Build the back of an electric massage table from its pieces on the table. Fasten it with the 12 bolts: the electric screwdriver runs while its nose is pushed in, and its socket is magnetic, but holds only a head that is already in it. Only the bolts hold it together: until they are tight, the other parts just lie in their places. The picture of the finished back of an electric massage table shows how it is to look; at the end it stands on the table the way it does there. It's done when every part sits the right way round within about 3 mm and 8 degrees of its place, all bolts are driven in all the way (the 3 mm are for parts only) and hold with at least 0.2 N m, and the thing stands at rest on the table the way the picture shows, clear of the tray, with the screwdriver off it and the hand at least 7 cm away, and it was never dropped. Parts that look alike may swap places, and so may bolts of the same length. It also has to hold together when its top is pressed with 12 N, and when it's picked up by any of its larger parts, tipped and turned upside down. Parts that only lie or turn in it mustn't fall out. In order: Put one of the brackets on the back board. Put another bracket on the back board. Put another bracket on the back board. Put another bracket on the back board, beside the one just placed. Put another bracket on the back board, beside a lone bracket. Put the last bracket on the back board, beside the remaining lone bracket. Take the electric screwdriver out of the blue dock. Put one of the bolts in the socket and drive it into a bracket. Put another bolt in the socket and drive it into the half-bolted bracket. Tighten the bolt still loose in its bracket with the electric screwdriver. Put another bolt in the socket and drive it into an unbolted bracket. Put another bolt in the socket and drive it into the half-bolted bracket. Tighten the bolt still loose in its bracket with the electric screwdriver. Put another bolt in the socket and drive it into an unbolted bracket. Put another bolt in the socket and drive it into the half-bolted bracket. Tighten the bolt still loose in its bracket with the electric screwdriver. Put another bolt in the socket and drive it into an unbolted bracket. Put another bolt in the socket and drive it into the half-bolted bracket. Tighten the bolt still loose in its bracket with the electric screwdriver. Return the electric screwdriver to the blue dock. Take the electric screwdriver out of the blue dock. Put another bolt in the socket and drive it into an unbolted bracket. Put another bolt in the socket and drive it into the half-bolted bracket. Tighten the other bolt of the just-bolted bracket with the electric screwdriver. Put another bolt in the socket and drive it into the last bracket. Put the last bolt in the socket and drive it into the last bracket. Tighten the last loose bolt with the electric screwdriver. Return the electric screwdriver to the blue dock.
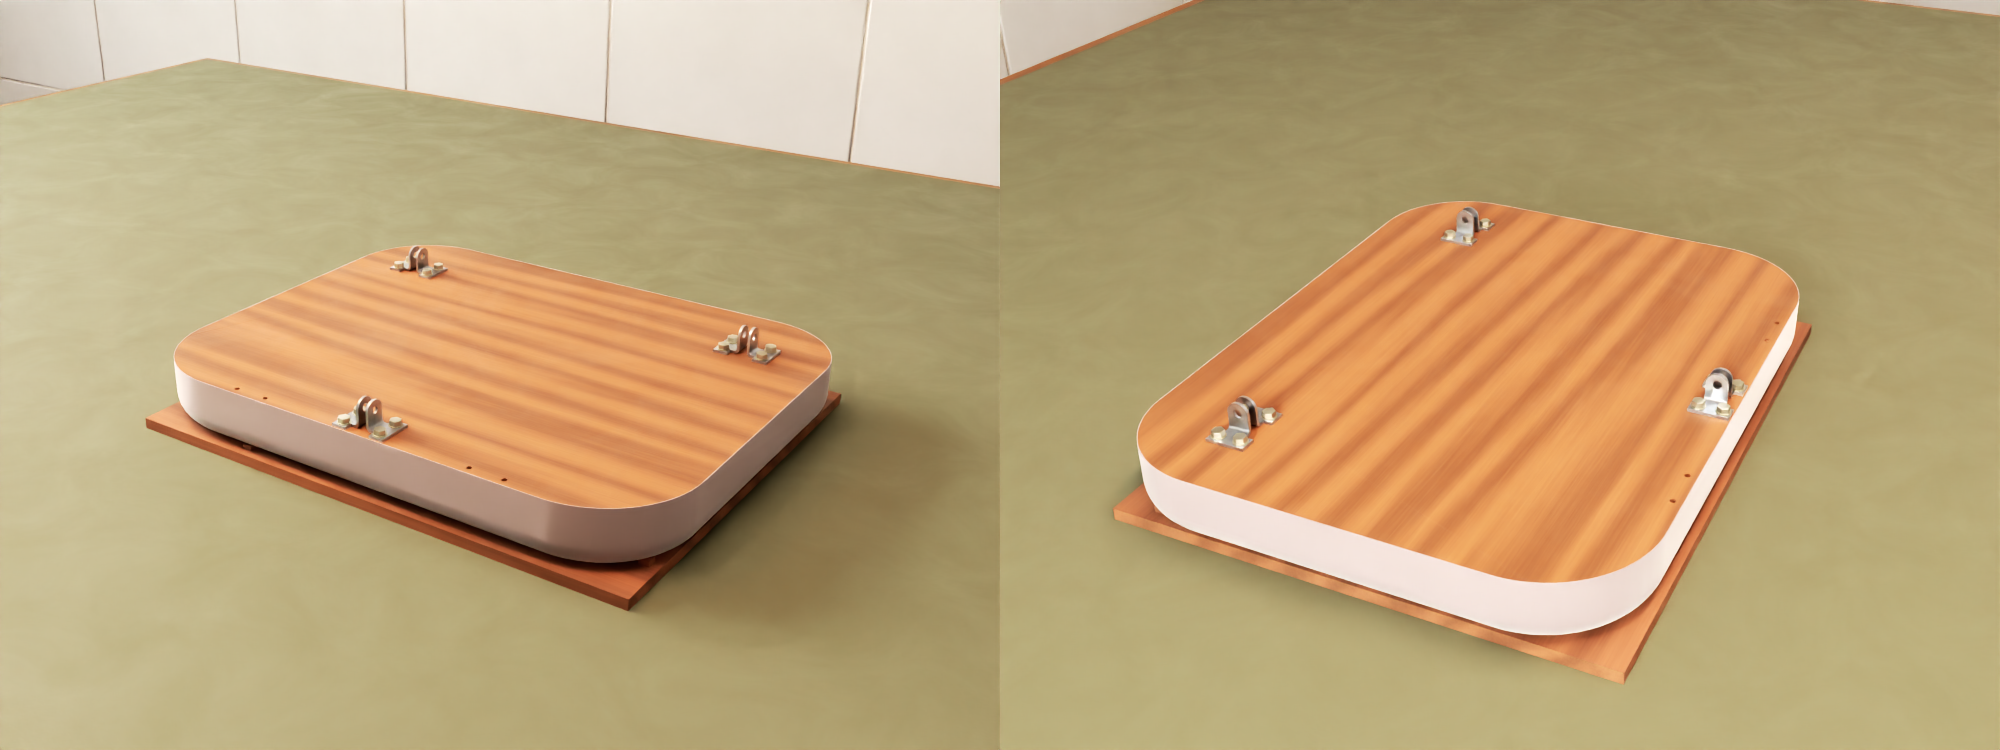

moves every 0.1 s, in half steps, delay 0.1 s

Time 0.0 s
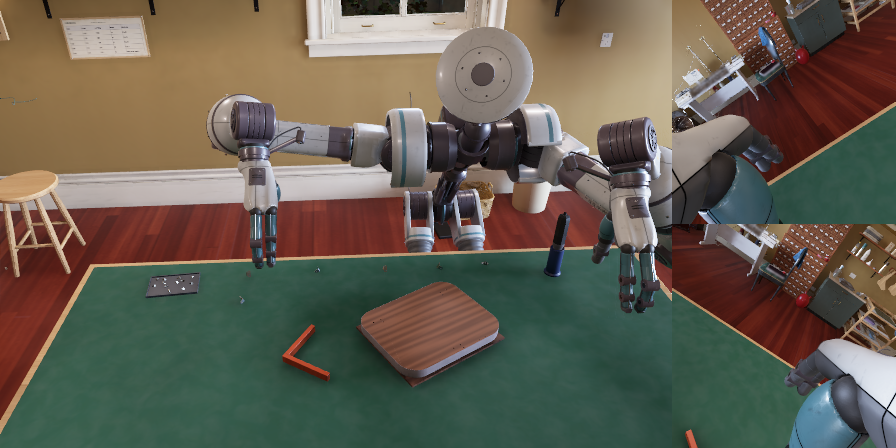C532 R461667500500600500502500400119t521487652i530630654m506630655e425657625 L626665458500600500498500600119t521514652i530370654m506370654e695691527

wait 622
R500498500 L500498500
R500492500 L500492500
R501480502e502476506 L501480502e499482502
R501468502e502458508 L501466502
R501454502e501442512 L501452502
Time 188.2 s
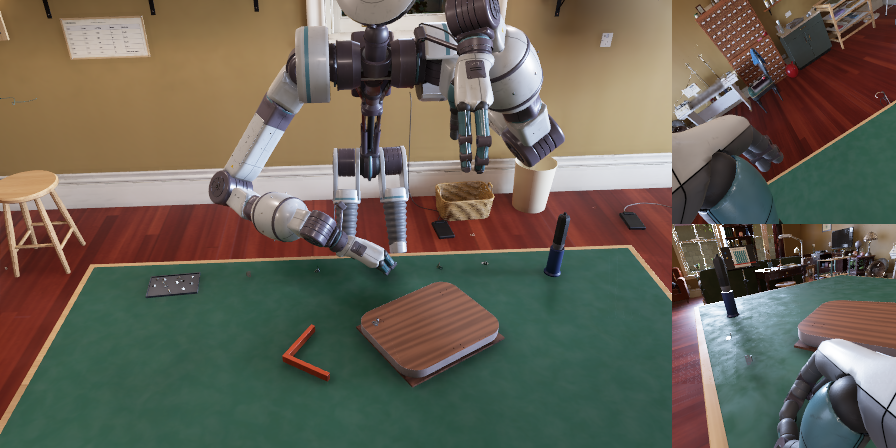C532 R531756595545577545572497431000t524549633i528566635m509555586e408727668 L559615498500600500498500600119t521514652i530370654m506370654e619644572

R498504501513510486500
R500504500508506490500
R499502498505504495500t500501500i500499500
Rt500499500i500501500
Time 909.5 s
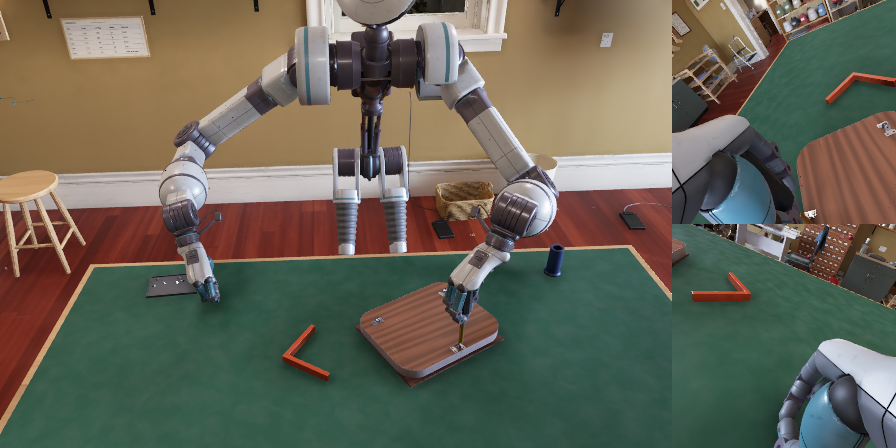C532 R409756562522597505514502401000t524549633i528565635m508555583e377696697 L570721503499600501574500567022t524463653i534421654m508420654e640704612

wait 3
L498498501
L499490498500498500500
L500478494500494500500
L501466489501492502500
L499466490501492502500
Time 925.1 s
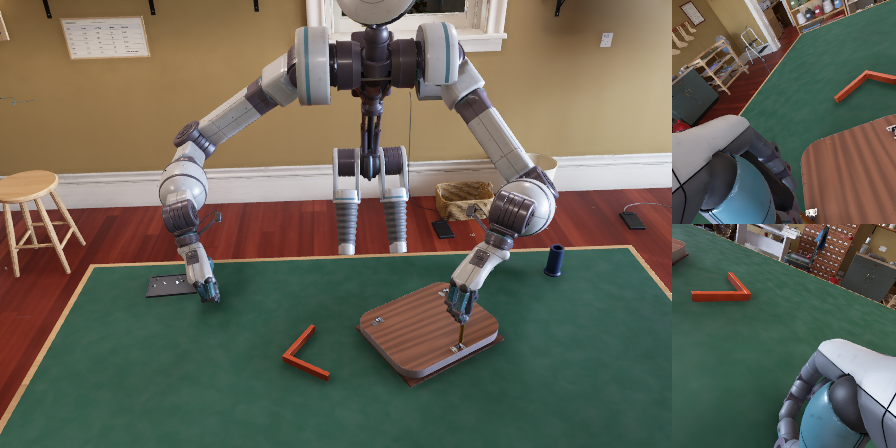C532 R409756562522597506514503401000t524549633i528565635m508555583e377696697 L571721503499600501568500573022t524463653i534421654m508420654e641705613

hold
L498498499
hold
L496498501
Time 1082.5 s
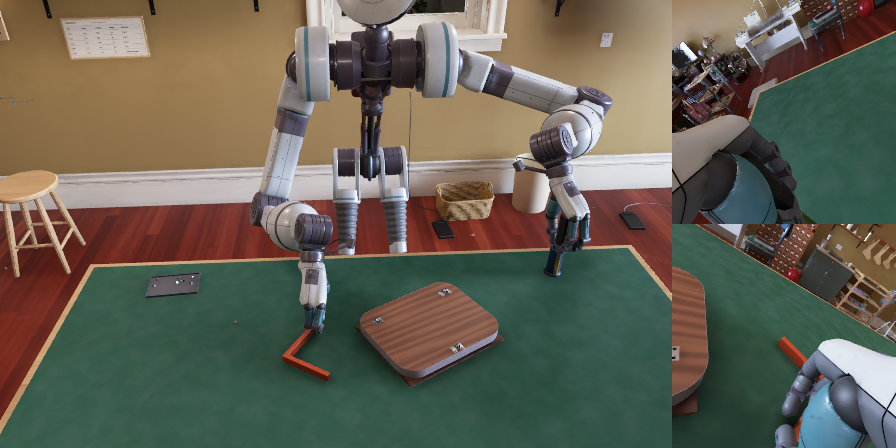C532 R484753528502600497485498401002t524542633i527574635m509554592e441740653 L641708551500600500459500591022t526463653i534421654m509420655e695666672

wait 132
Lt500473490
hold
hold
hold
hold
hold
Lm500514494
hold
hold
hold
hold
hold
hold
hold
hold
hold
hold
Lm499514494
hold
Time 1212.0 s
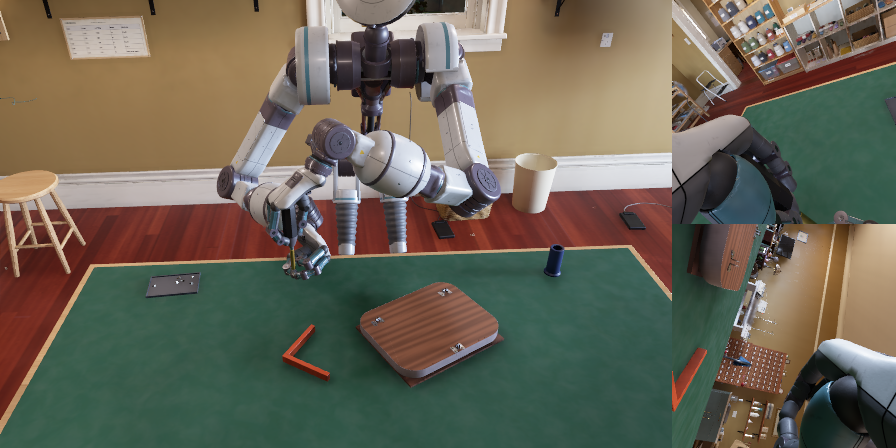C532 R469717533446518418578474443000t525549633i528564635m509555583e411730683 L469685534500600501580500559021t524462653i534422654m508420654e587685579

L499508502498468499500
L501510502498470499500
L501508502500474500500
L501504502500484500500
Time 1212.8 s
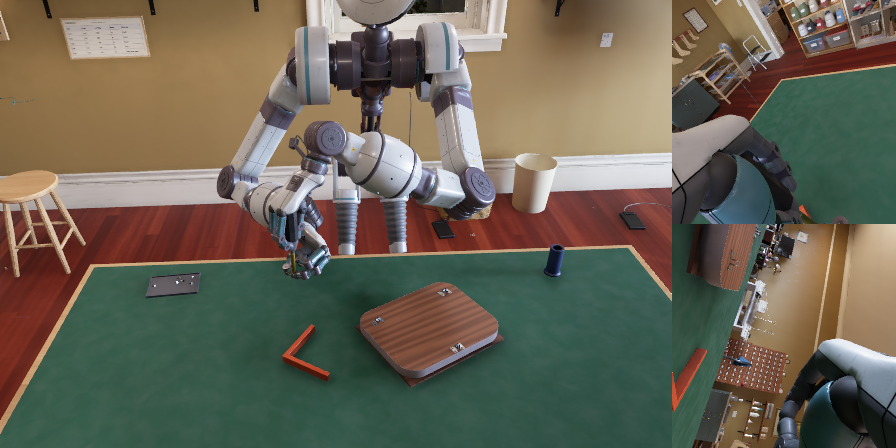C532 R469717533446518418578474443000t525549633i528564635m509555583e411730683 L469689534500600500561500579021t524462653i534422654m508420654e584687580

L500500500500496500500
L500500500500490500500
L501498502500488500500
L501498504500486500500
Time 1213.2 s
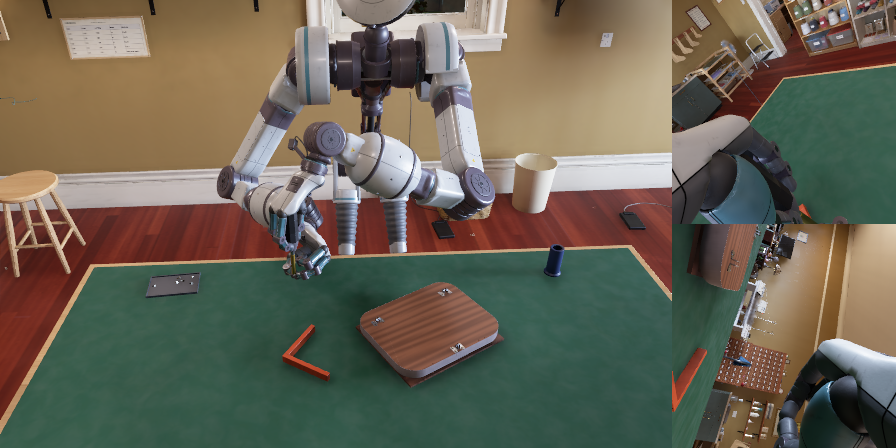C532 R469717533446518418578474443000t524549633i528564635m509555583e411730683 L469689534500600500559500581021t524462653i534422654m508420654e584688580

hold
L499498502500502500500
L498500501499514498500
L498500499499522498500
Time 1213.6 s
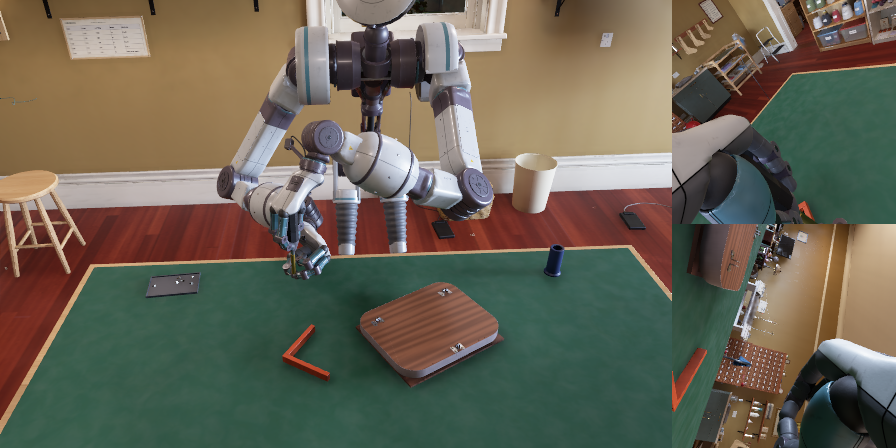C532 R469717533446518418578474443000t525549633i528564635m509555583e411730683 L469689535499600500556500583021t524462653i534422654m508420654e583688580

L499498498500522500500
L501498498501520502500
L504498499
L504498499500500500500
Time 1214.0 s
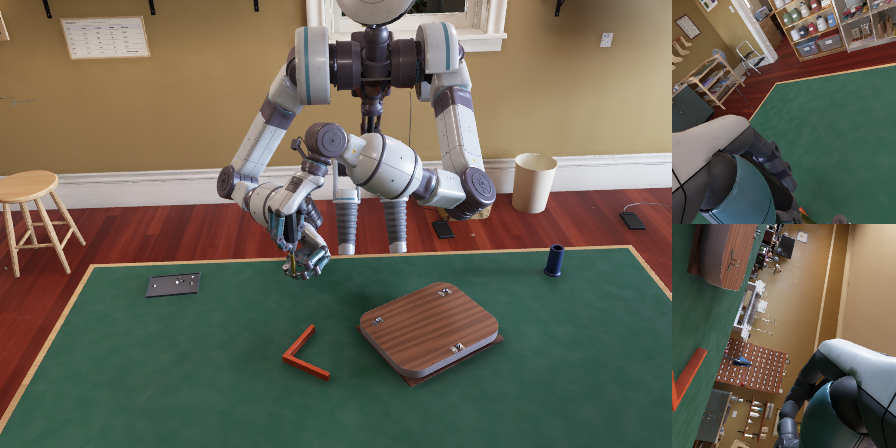C532 R469717533446518418578474443000t525549633i528564635m509555583e411730683 L469689534500600500567500574021t524462653i534422654m508420654e585688580

L501500502500492500500
L499500502500486500500
L499500502500486500500
L500498500
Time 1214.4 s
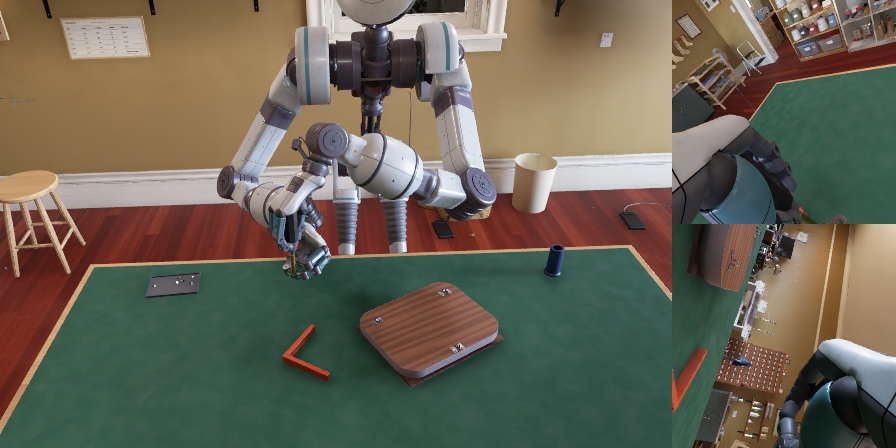C532 R469717533446518418578474443000t525549633i528564635m509555583e411731683 L469689534500600500562500578021t524462653i534422654m508420654e584688580

L500496500
L500492500
L500488500
L500484500
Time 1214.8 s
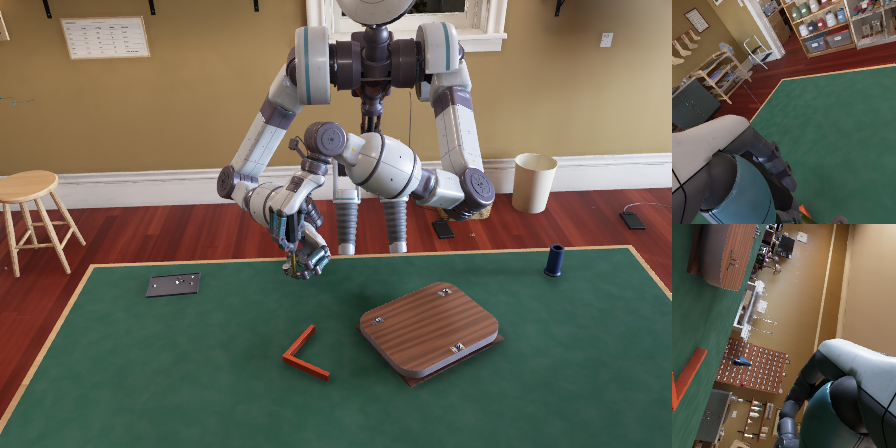C532 R469717533446518418578474443000t524549633i528564635m509555583e411731683 L469689534500600500561500579021t524462653i534422654m508420654e584688580

Ri501497498 L499482498
L499482498
Rt500504498i500497499m500500499 L501482498
Rt500504498i500497499m500500497 L501486498
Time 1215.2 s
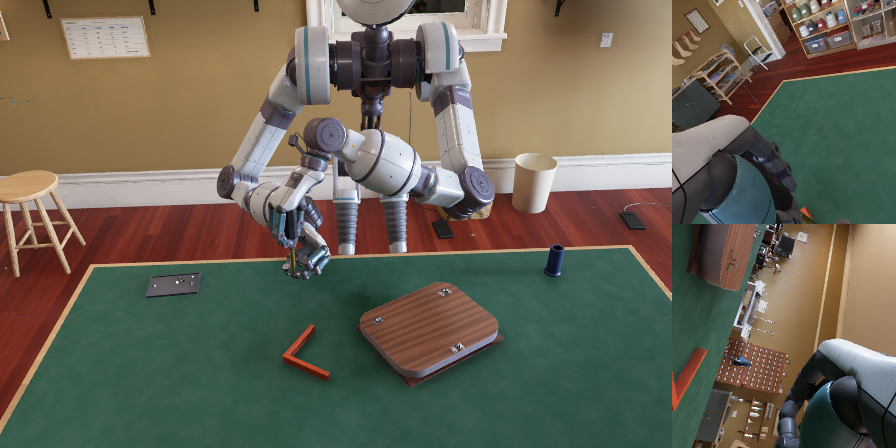C532 R469717533446518418578474443000t524550633i528564634m509555583e411730683 L469686534500600500561500579021t524462653i534422654m508420654e583686579

Rm500501497 L499490498
hold
hold
Rm500500501
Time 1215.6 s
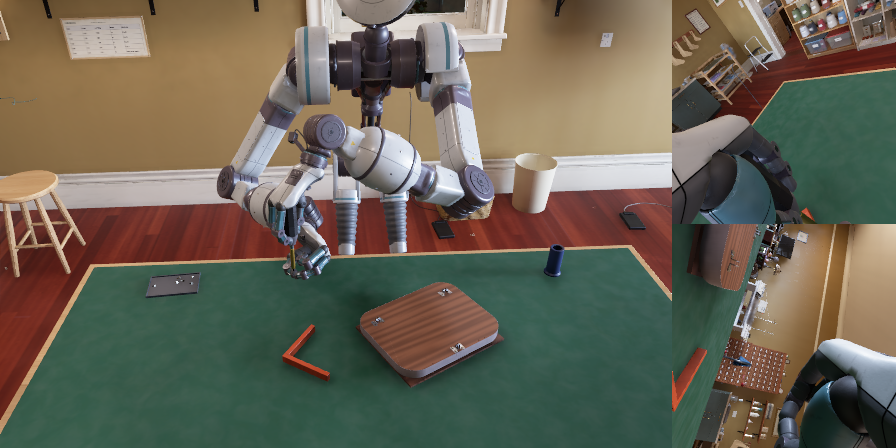C532 R469717533446518418578474443000t524550633i528563635m509556580e411730683 L469684533500600500561500579021t524462653i534422654m508420654e583685579

hold
Le418588556
hold
hold
hold
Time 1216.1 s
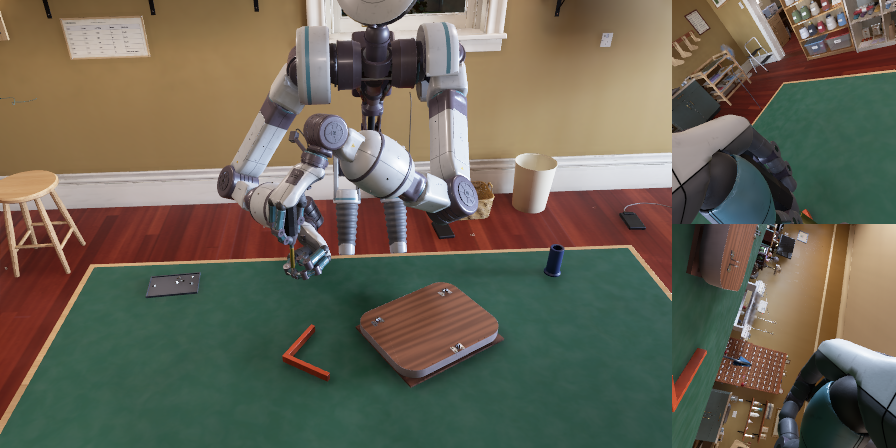C532 R469717533446518418578474443000t524550633i528563635m509556581e411731683 L469684534499600501561500579021t524462653i534422654m508420654e573696586

hold
hold
hold
hold
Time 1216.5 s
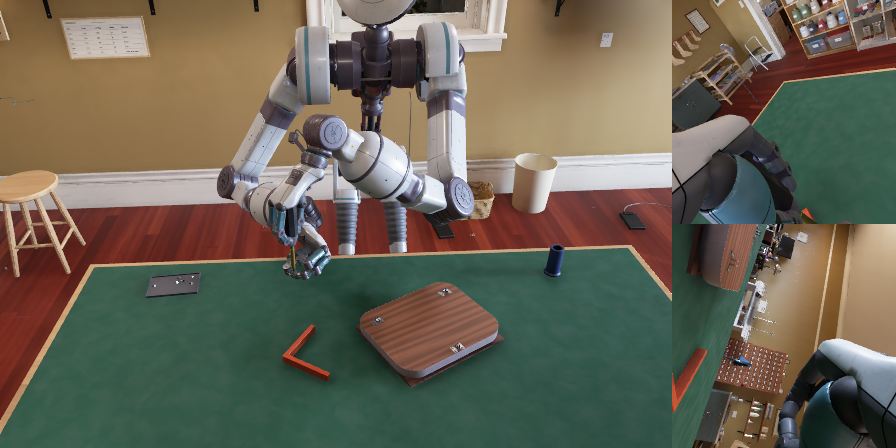C532 R469717533446518418578474443000t524550633i528563635m509556581e411730683 L470684533500600500561500579021t524462653i534422654m508420654e573696586

hold
hold
hold
hold
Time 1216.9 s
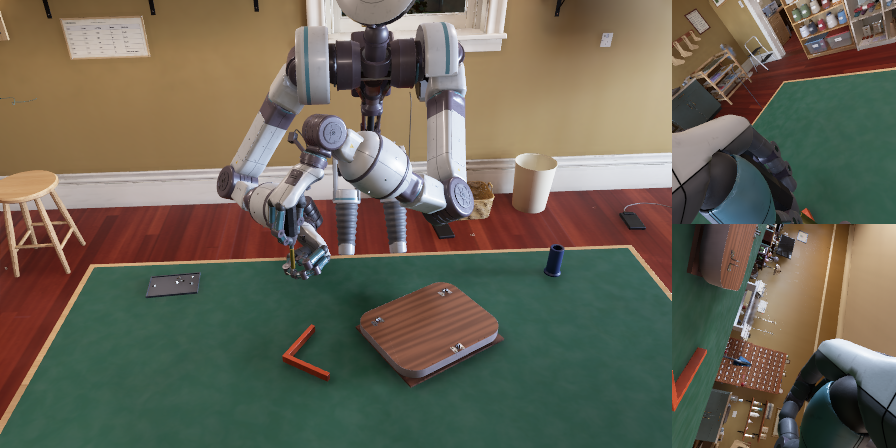C532 R469717533446518418578474443000t524550633i528563635m509556581e411730683 L469684533500600500561500579021t524462653i534422654m508420654e573696586

hold
hold
hold
hold
hold
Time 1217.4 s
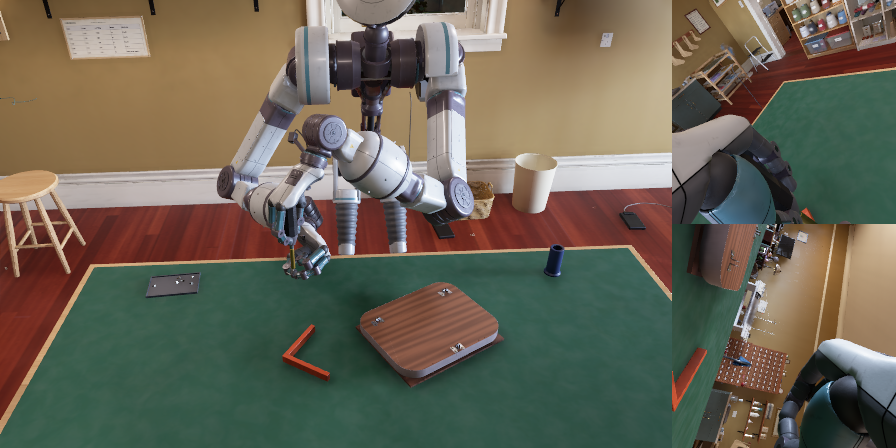C532 R469717533446518418578474443000t524550633i528563635m509556581e411730683 L469684533500600500561500579021t524462653i534422654m508420654e573696586

hold
hold
hold
hold
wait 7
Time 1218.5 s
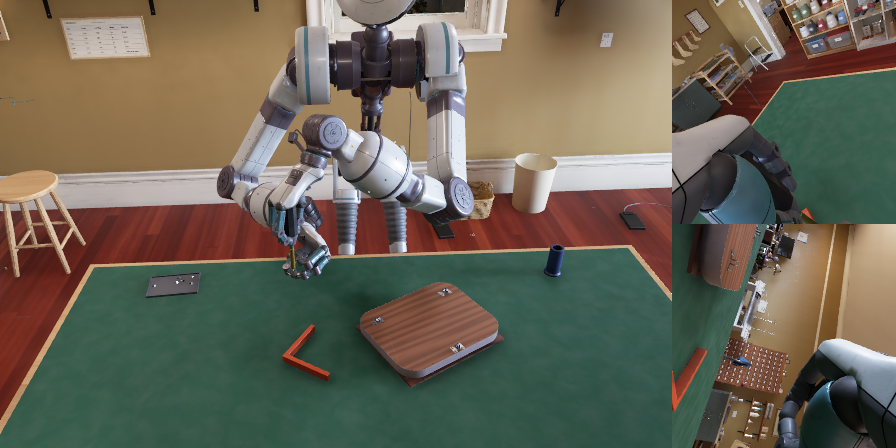C532 R469717533446518418578474443000t524550633i528563635m509556581e411730683 L469684533500600500561500579021t524462653i534422654m508420654e573696586

hold
hold
hold
hold
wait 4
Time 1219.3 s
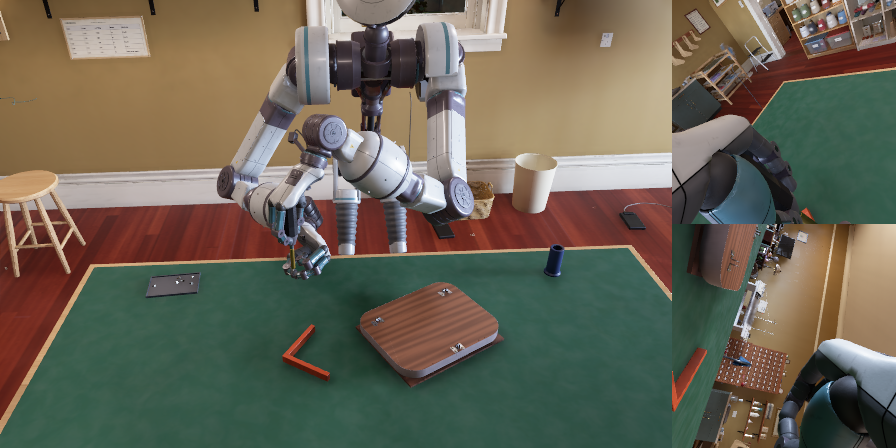C532 R469717533446518418578474443000t524550633i528563635m509556581e411730683 L469684533500600500561500579021t524462653i534422654m508420654e573696586

hold
hold
hold
hold
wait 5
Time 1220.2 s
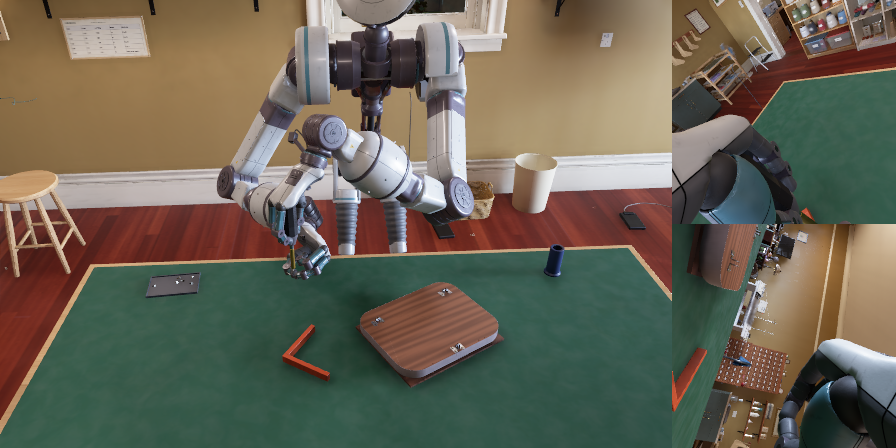C532 R469717533446518418578474443000t524550633i528563635m509556581e411730683 L469684533500600500561500579021t524462653i534422654m508420654e573696586

hold
hold
hold
hold
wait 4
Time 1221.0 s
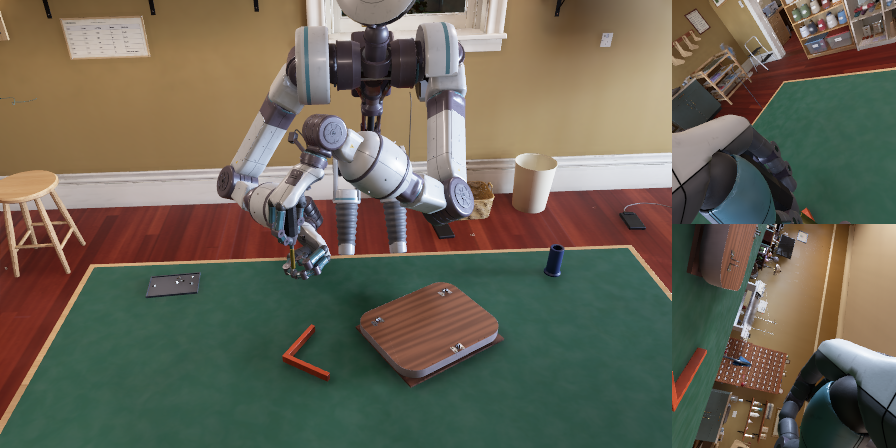C532 R469717533446518418578474443000t524550633i528563635m509556581e411730683 L469684533500600500561500579021t524462653i534422654m508420654e573696586

hold
hold
hold
hold
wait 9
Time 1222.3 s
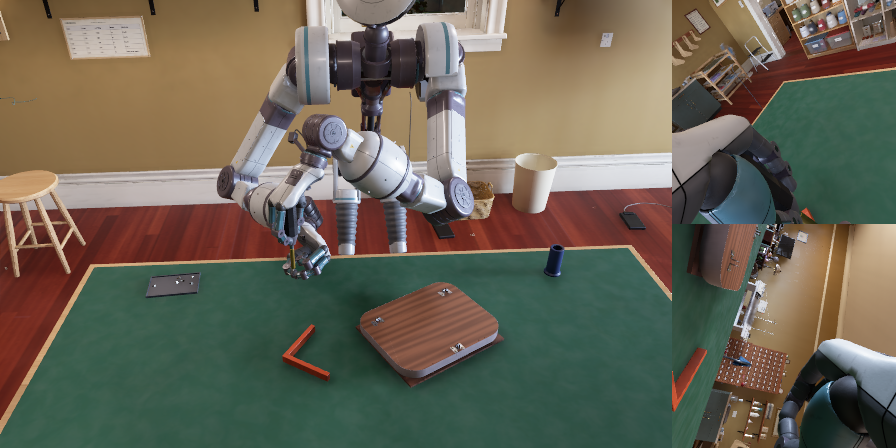C532 R469717533446518418578474443000t524550633i528563635m509556581e411730683 L469684533500600500561500579021t524462653i534422654m508420654e573696586

hold
hold
hold
hold
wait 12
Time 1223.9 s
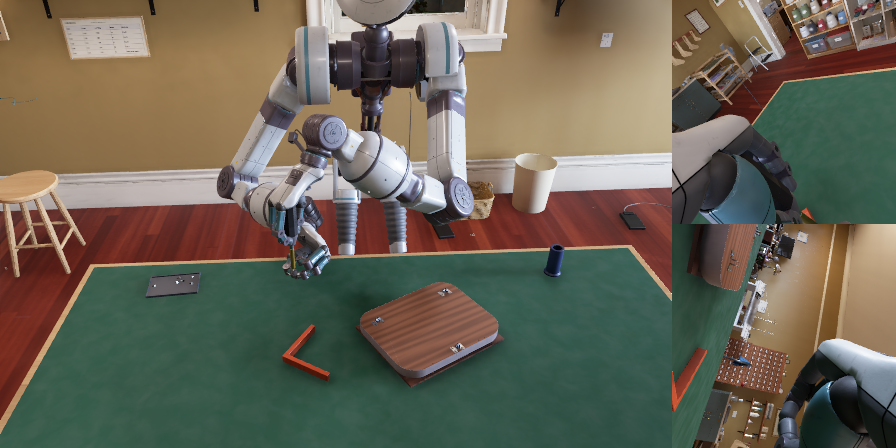C532 R469717533446518418578474443000t524550633i528563635m509556581e411730683 L469684533500600500561500579021t524462653i534422654m508420654e573696586

hold
hold
hold
hold
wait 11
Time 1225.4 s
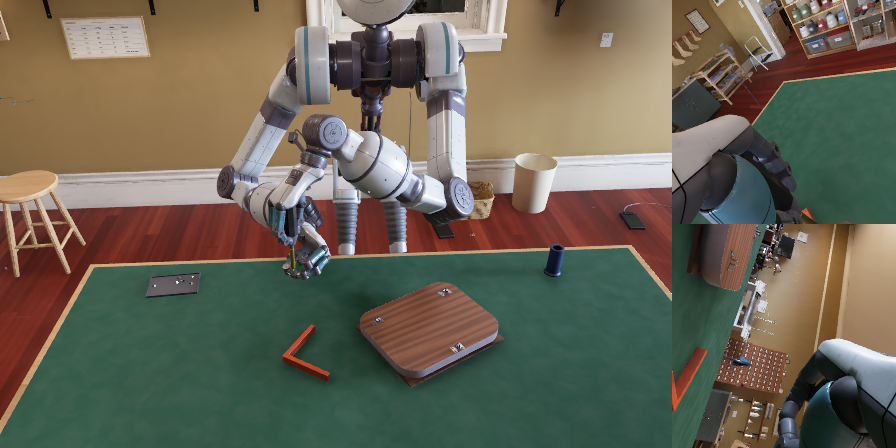C532 R469717533446518418578474443000t524550633i528563635m509556581e411730683 L469684533500600500561500579021t524462653i534422654m508420654e573696586

hold
hold
hold
hold
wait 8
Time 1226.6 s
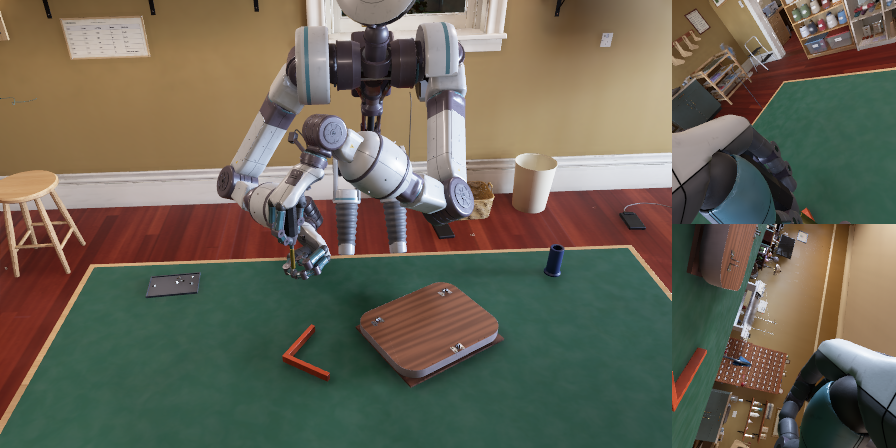C532 R469717533446518418578474443000t524550633i528563635m509556581e411730683 L469684533500600500561500579021t524462653i534422654m508420654e573696586

hold
hold
hold
hold
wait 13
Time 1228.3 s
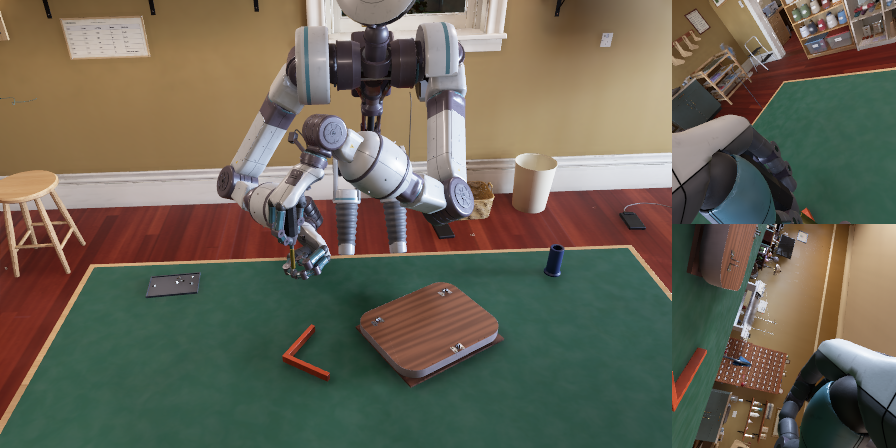C532 R469717533446518418578474443000t524550633i528563635m509556581e411730683 L469684533500600500561500579021t524462653i534422654m508420654e573696586

hold
hold
hold
hold
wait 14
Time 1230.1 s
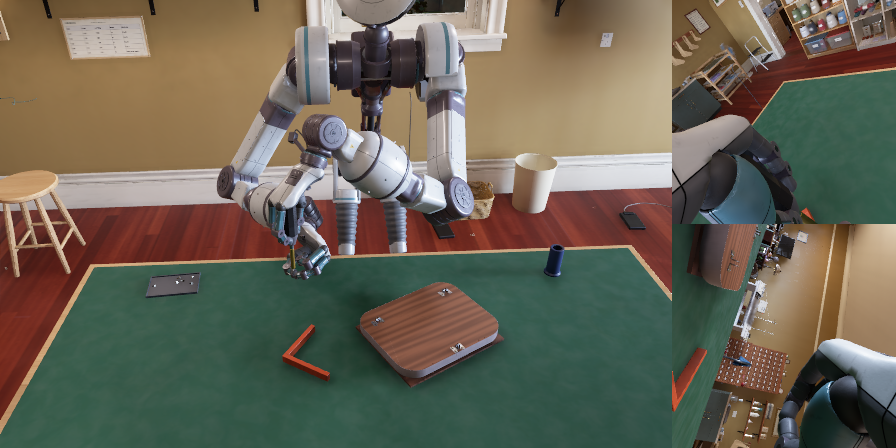C532 R469717533446518418578474443000t524550633i528563635m509556581e411730683 L469684533500600500561500579021t524462653i534422654m508420654e573696586

hold
hold
hold
hold
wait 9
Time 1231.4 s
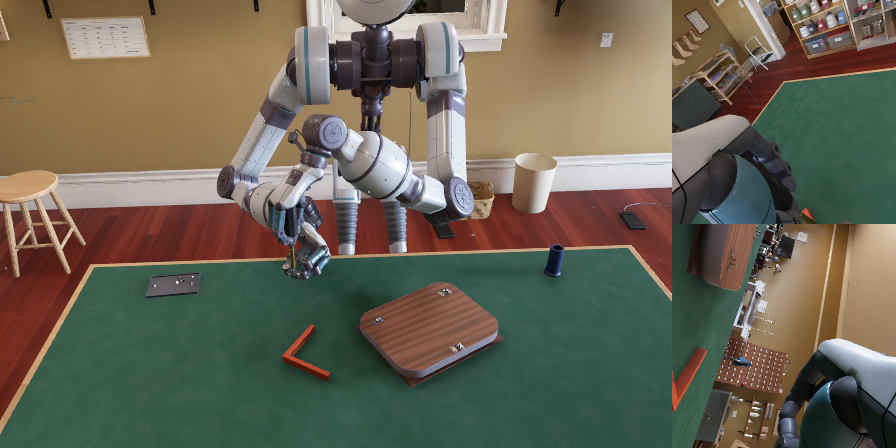C532 R469717533446518418578474443000t524550633i528563635m509556581e411730683 L469684533500600500561500579021t524462653i534422654m508420654e573696586

hold
hold
hold
hold
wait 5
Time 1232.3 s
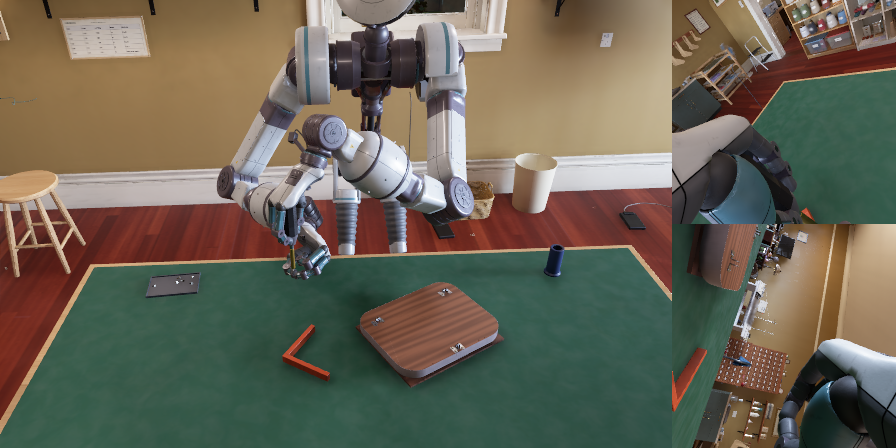C532 R469717533446518418578474443000t524550633i528563635m509556581e411730683 L469684533500600500561500579021t524462653i534422654m508420654e573696586

hold
hold
hold
hold
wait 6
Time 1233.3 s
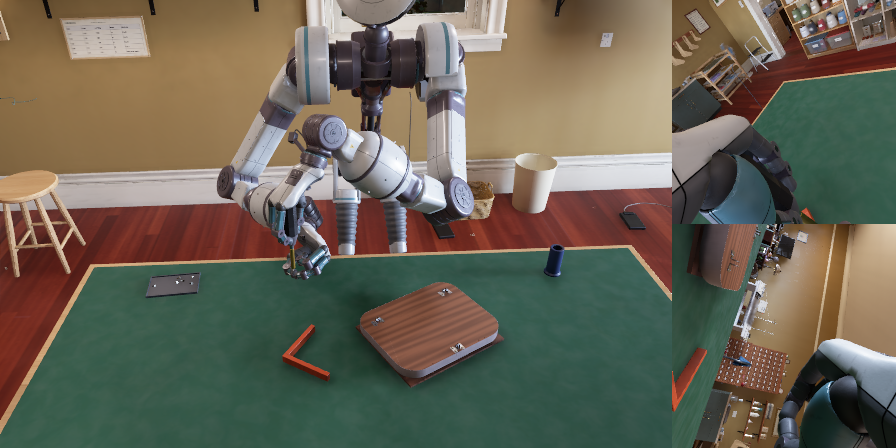C532 R469717533446518418578474443000t524550633i528563635m509556581e411730683 L469684533500600500561500579021t524462653i534422654m508420654e573696586

hold
hold
hold
hold
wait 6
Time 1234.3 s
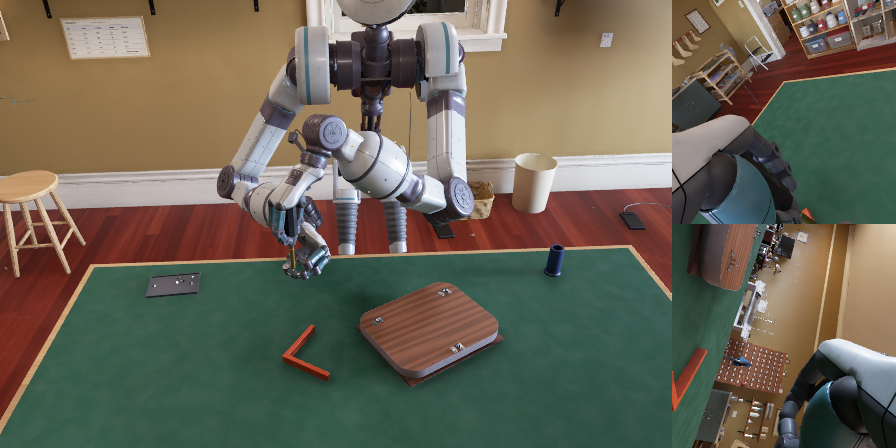C532 R469717533446518418578474443000t524550633i528563635m509556581e411730683 L469684533500600500561500579021t524462653i534422654m508420654e573696586

hold
hold
hold
hold
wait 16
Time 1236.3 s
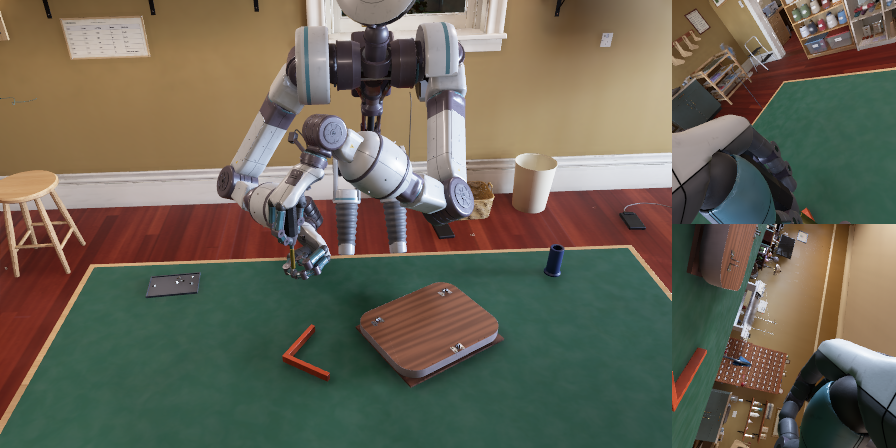C532 R469717533446518418578474443000t524550633i528563635m509556581e411730683 L469684533500600500561500579021t524462653i534422654m508420654e573696586

hold
hold
hold
hold
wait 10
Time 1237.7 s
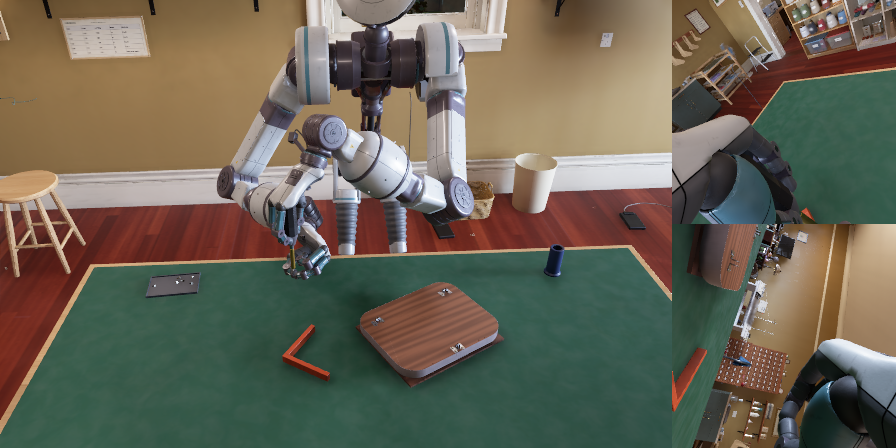C532 R469717533446518418578474443000t524550633i528563635m509556581e411730683 L469684533500600500561500579021t524462653i534422654m508420654e573696586

hold
hold
hold
hold
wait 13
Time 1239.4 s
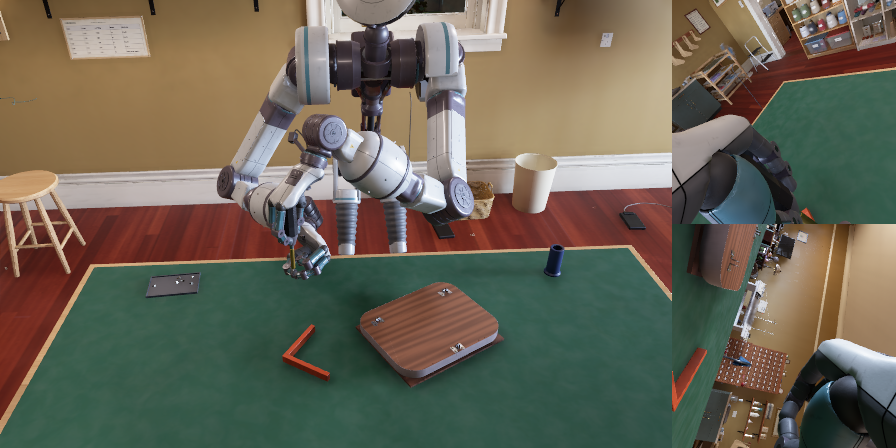C532 R469717533446518418578474443000t524550633i528563635m509556581e411730683 L469684533500600500561500579021t524462653i534422654m508420654e573696586

hold
hold
hold
hold
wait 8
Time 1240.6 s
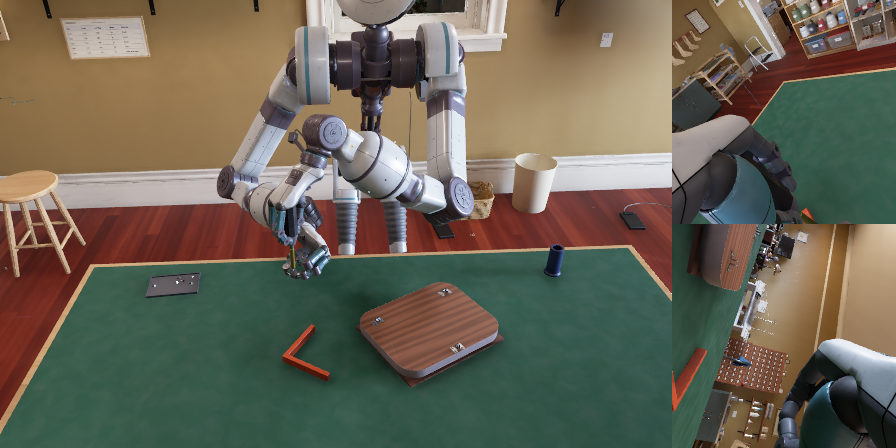C532 R469717533446518418578474443000t524550633i528563635m509556581e411730683 L469684533500600500561500579021t524462653i534422654m508420654e573696586

hold
hold
hold
hold
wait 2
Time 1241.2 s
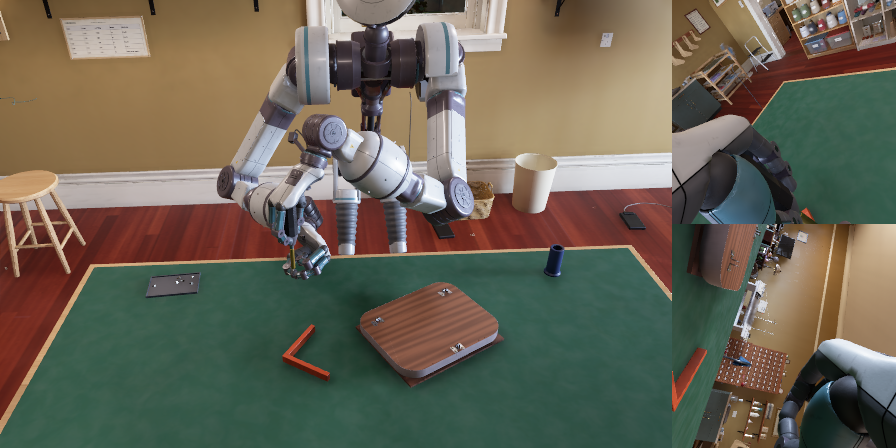C532 R469717533446518418578474443000t524550633i528563635m509556581e411730683 L469684533500600500561500579021t524462653i534422654m508420654e573696586

hold
hold
hold
hold
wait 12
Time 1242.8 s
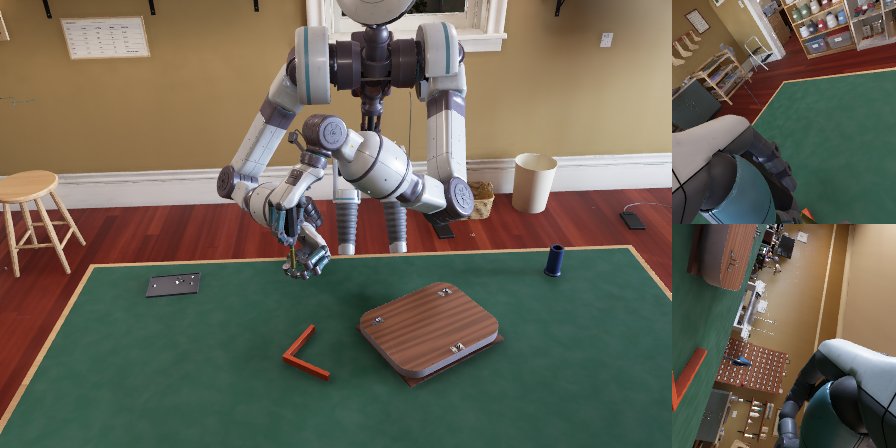C532 R469717533446518418578474443000t524550633i528563635m509556581e411730683 L469684533500600500561500579021t524462653i534422654m508420654e573696586

hold
hold
hold
hold
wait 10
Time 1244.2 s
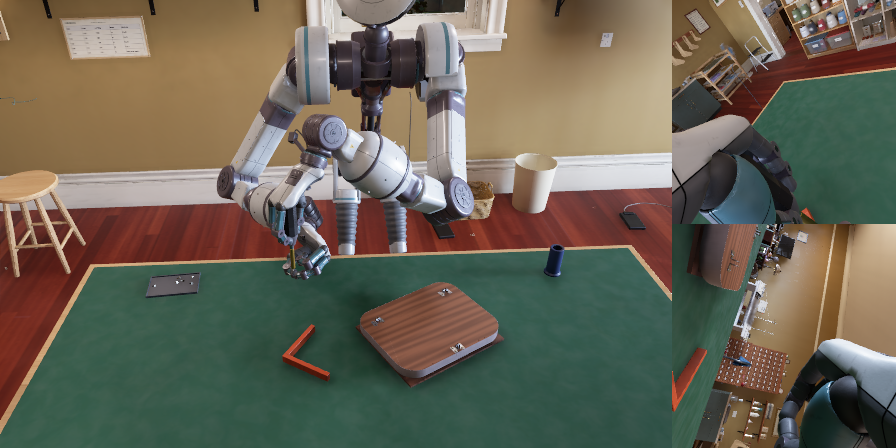C532 R469717533446518418578474443000t524550633i528563635m509556581e411730683 L469684533500600500561500579021t524462653i534422654m508420654e573696586

hold
hold
hold
hold
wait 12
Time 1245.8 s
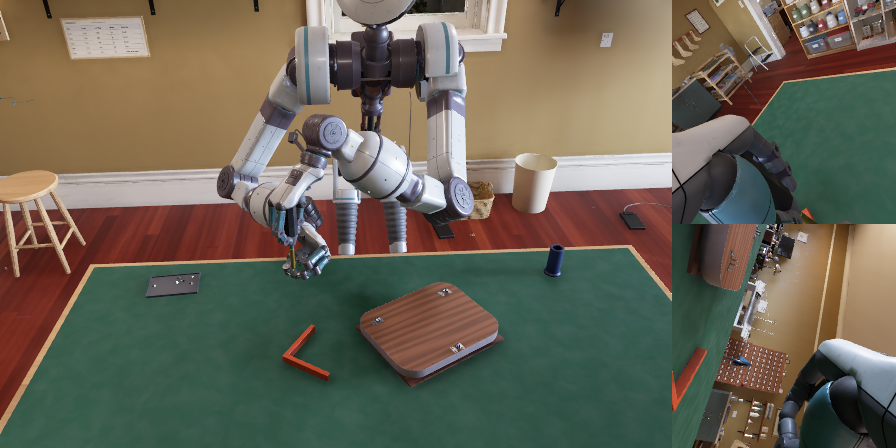C532 R469717533446518418578474443000t524550633i528563635m509556581e411730683 L469684533500600500561500579021t524462653i534422654m508420654e573696586

hold
hold
hold
hold
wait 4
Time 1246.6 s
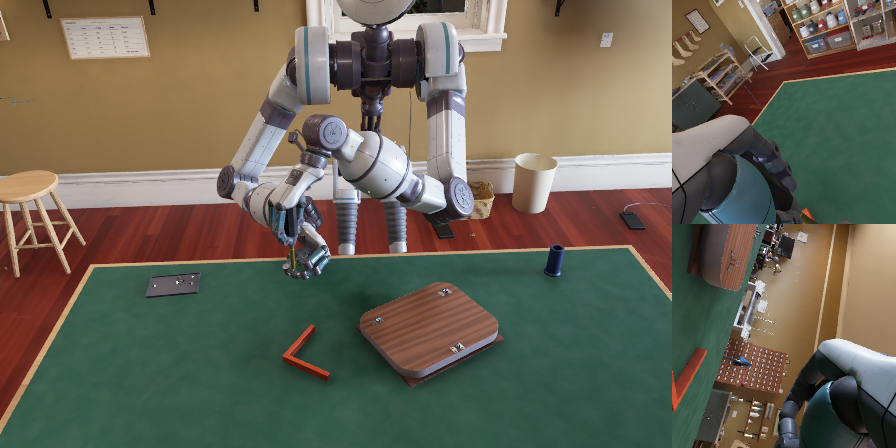C532 R469717533446518418578474443000t524550633i528563635m509556581e411730683 L469684533500600500561500579021t524462653i534422654m508420654e573696586

hold
hold
hold
hold
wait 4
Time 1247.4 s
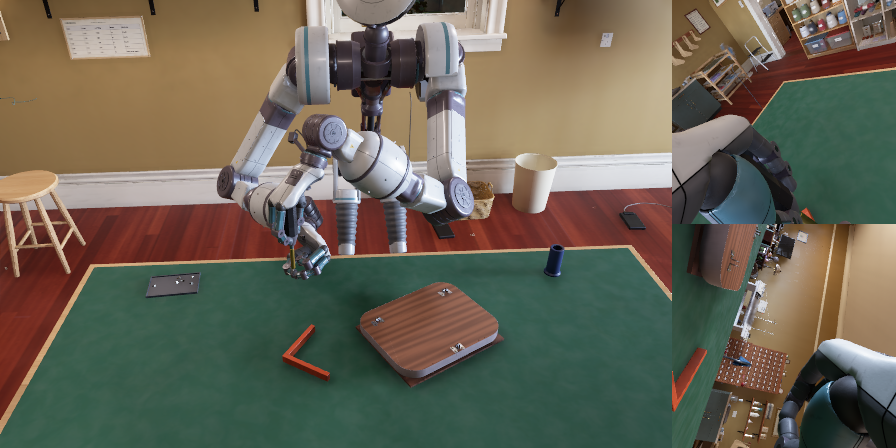C532 R469717533446518418578474443000t524550633i528563635m509556581e411730683 L469684533500600500561500579021t524462653i534422654m508420654e573696586

hold
hold
hold
hold
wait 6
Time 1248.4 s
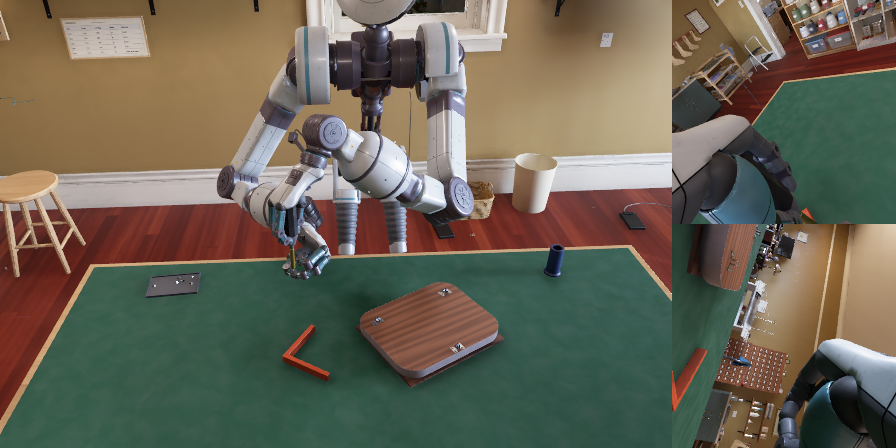C532 R469717533446518418578474443000t524550633i528563635m509556581e411730683 L469684533500600500561500579021t524462653i534422654m508420654e573696586

hold
hold
hold
hold
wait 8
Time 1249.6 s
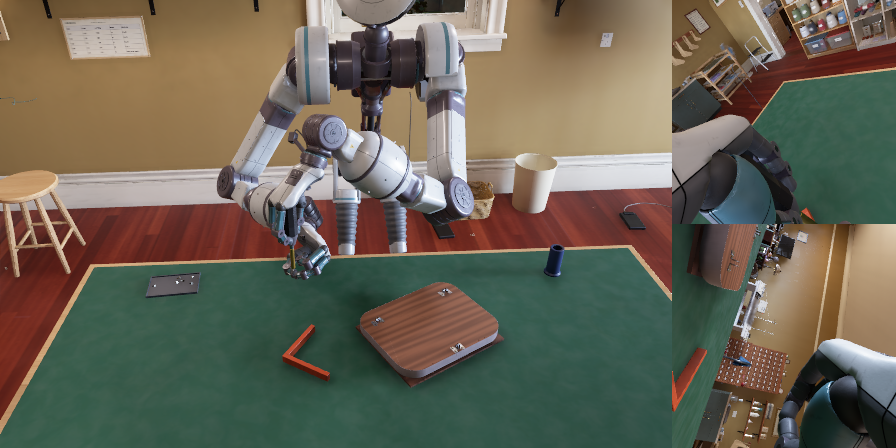C532 R469717533446518418578474443000t524550633i528563635m509556581e411730683 L469684533500600500561500579021t524462653i534422654m508420654e573696586

hold
hold
hold
hold
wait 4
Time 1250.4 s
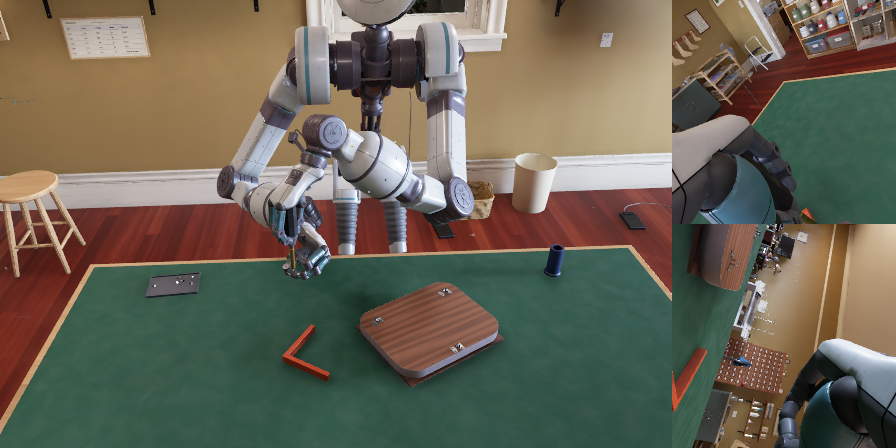C532 R469717533446518418578474443000t524550633i528563635m509556581e411730683 L469684533500600500561500579021t524462653i534422654m508420654e573696586

hold
hold
hold
hold
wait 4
